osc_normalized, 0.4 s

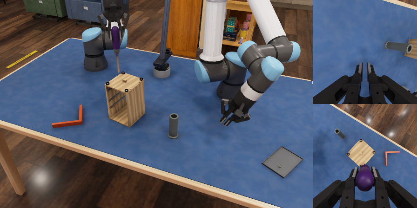R 395 -63 394, 30 18 -94, 53 -85 0, 31. L 469 452 142, 4 -41 -91, -4 -91 41, 10. Camera 1363 506 845, -75 -30 -59, -37 93 0

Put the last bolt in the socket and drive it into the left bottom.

[0.000, 0.000, 0.000, 0.000, 0.000, 0.000, 0.49, 0.074, 0.553, -0.147, 0.167, 0.275, 0.291, 0.77]
